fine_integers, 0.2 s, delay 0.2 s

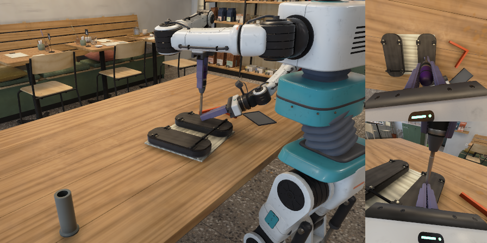R 470 137 59, 63 64 -43, 71 -70 0, 2. L 480 147 207, 1 1 -100, 54 -84 0, 32. Base. Camera -483 880 565, 76 -51 -40, -55 -83 0
47041,13729,5936,-21788,-9135,-13712,166,47967,14666,20713,-30076,-8904,-195,3198,0,0,0

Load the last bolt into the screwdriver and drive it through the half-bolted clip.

47010,13530,5254,-22008,-9074,-13530,1666,48002,14650,20812,-30077,-8905,-161,0,-2,2,3
